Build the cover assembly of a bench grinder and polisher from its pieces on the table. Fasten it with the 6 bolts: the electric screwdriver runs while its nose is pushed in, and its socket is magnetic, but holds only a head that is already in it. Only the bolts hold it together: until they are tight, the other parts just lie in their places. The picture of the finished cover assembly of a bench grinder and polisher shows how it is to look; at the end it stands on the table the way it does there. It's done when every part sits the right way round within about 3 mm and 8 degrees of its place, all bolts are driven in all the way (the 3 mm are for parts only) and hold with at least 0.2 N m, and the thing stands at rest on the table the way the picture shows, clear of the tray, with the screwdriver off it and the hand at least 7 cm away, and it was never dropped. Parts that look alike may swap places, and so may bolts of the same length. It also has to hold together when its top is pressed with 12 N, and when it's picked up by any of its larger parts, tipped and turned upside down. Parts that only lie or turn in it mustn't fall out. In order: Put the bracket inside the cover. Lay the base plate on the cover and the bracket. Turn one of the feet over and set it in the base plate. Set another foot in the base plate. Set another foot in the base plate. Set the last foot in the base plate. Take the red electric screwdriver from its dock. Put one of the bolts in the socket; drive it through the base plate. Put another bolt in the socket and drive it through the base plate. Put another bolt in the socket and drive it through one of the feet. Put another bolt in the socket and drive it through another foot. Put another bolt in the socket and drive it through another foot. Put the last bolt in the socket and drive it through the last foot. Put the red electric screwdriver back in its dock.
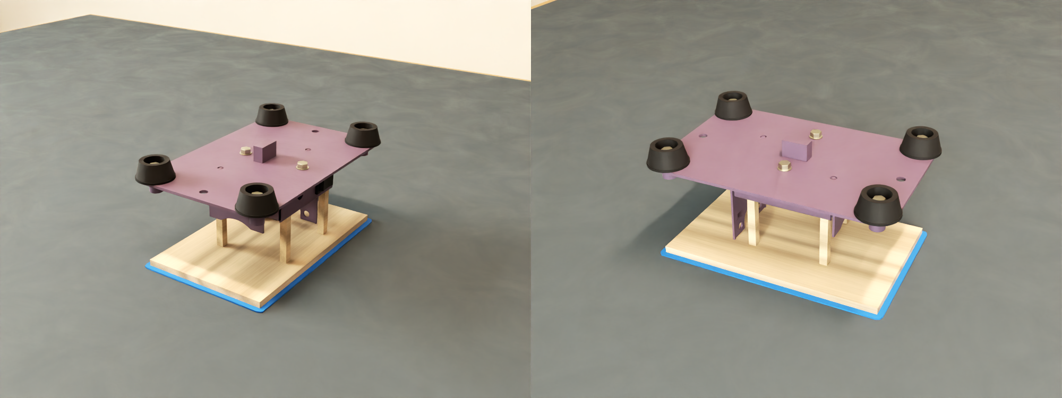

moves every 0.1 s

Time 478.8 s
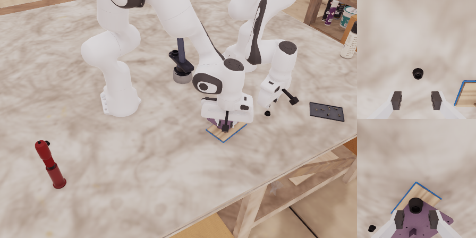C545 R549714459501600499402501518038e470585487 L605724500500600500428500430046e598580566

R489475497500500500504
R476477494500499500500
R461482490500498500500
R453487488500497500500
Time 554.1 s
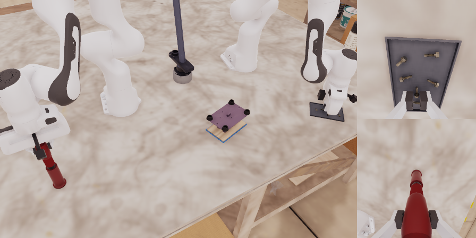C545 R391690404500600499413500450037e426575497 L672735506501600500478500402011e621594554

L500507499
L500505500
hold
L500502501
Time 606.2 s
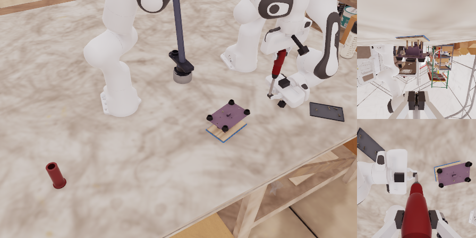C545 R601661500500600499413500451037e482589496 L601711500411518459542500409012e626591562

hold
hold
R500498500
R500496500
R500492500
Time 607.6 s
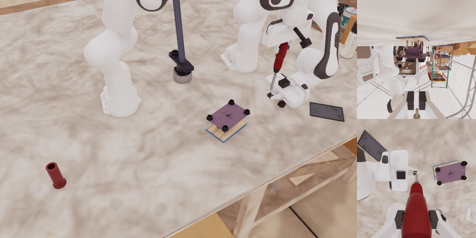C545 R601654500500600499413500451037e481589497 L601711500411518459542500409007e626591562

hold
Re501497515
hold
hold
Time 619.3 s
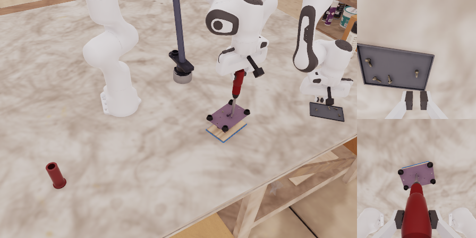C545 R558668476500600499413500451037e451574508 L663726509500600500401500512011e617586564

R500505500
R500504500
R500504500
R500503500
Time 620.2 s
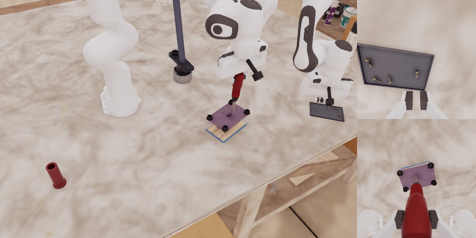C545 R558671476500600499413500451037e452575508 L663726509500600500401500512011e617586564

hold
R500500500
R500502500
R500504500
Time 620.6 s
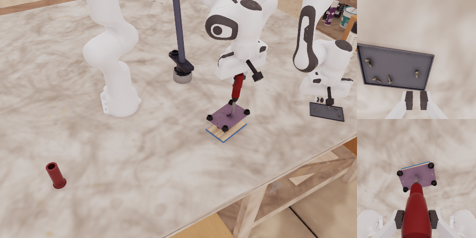C545 R558672476500600499413500451037e452575507 L663726509500600500401500512011e617586564

R500504500
R500505500
hold
hold
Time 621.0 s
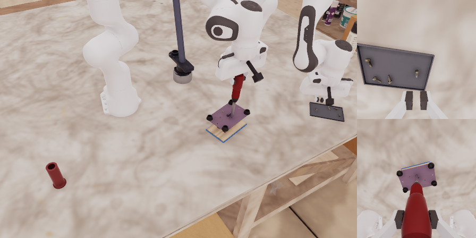C545 R558673476500600499413499451037e453575507 L663726509500600500401500512011e617586564

R499504500
hold
hold
R500504500
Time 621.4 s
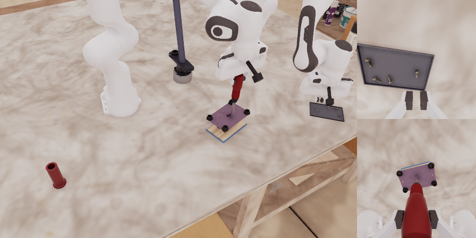C545 R558673476500600499413500451037e453575507 L663726509500600500401500512011e617586564

hold
hold
hold
R499504500
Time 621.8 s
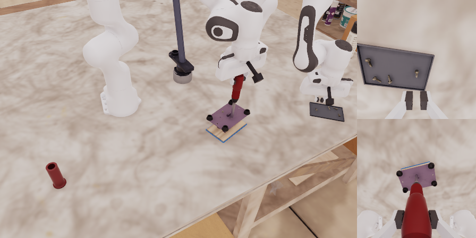C545 R558673476500600499413499450037e453575507 L663726509500600500401500512011e617586564

hold
R500504500
R500504500
hold
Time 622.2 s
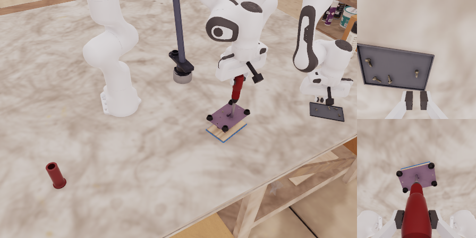C545 R558673476500600499413499450037e453575507 L663726509500600500401500512011e617586564

R499504500
hold
R500505500
hold
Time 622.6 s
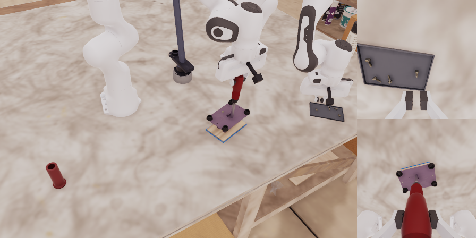C545 R558674476500600499413499451037e453575507 L663726509500600500401500512011e617586564

hold
hold
hold
R499504500
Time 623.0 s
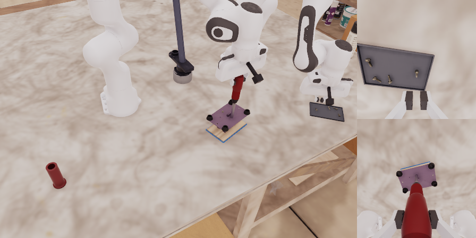C545 R558674476500600499413499450037e453575507 L663726509500600500401500512011e617586564

hold
R499505500
hold
hold
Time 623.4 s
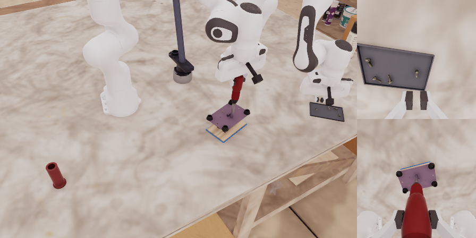C545 R558674476500600499413500450037e453575507 L663726509500600500401500512011e617586564

hold
hold
R500504501
R500505500
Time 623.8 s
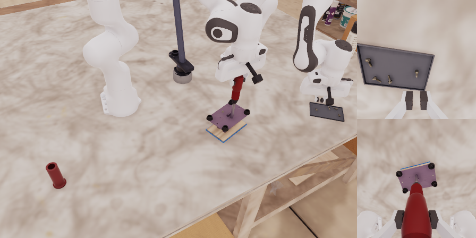C545 R558674476500600499413499450037e453575507 L663726509500600500401500512011e617586564

hold
hold
hold
hold
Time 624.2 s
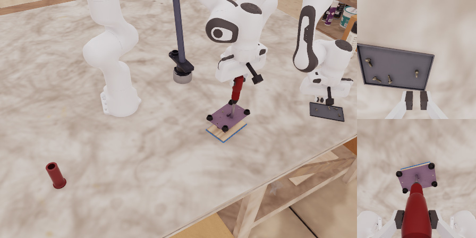C545 R558674476500600499413499450037e454575507 L663726509500600500401500512011e617586564

hold
R500503500
R500502500
R499500501
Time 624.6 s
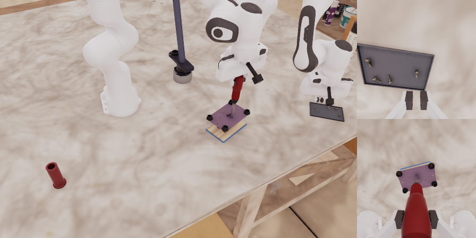C545 R558674476500600499413499450037e454575507 L663726509500600500401500512011e617586564

R499499501
R500496500
R500493500
R500486500
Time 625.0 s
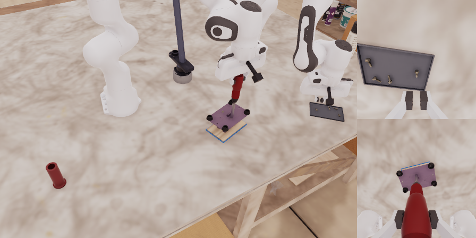C545 R558672476500600499413500451037e453575507 L663726509500600500401500512011e617586564

R500480500
R500484500
R500490500
R501495500
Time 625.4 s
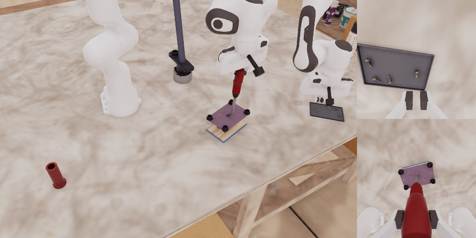C545 R558666476500600499413500451037e450574509 L663726509500600500401500512011e617586564

hold
R500499500
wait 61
L500501500
L500503500
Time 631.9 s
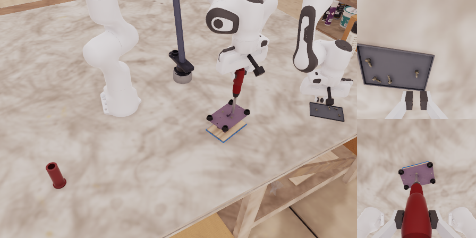C545 R558666476500600499413500451037e450574509 L663726509500600500401500512011e617586564

L500506500500501500500
L500511500
L500515500
L500516500
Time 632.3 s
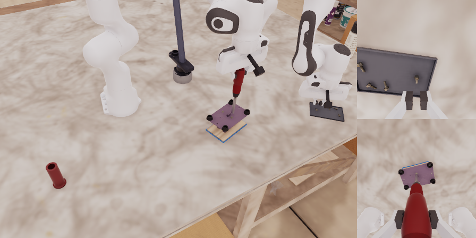C545 R558666476500600499413500451037e450574509 L663731509500600500401500513011e619588561

L500515500500501500500
L499513500
L499510500
L500506500
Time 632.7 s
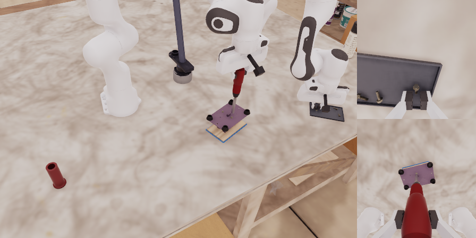C545 R558666476500600499413500451037e450574509 L663736509500600500401500514011e622592557

L500503500
L500502500
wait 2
L500500500500500500489
hold
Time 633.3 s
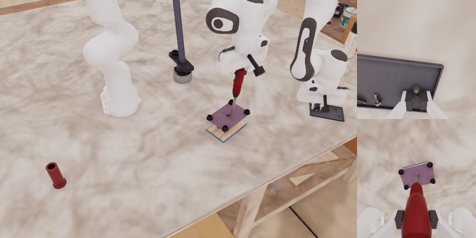C545 R558666476500600499413500451037e450574509 L663737509500600500401500514011e623593557

hold
hold
hold
hold
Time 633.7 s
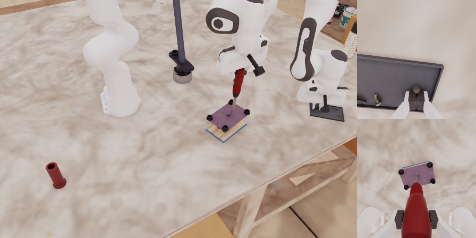C545 R558666476500600499413500451037e450574509 L663737509500600500401500514003e623593557

hold
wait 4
Le507500505
hold
hold
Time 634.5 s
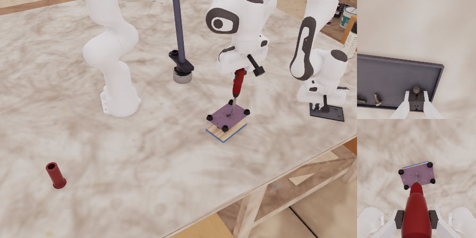C545 R558666476500600499413500451037e450574509 L663737509500600500401500514003e624593558

hold
hold
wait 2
L500498500
L500495501
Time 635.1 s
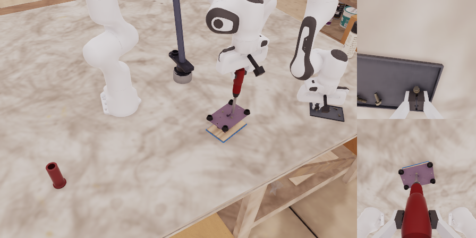C545 R558666476500600499413500451037e450574509 L663737509500600500401500513003e624592558

L500490501
L500485500
L497483499499502502500
L492483499497504504500
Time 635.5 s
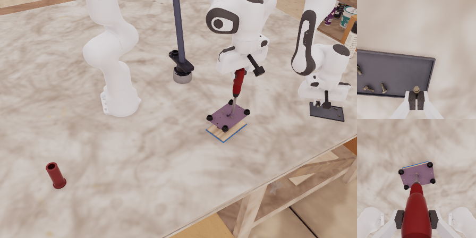C545 R558666476500600499413500451037e450574509 L662730509498600499401498516003e622589562

L486485499495506508500
L481487497493508511500
L478490497492510512500
L477491496492510513500
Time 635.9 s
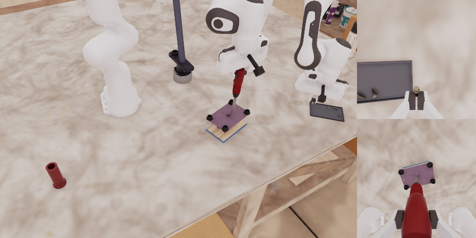C545 R558666476500600499413500451037e450574509 L654725508483598489405487529003e622585570

L476492496492510513500
L476492496491510513500
L477491496490510513500
L477491496490509512500
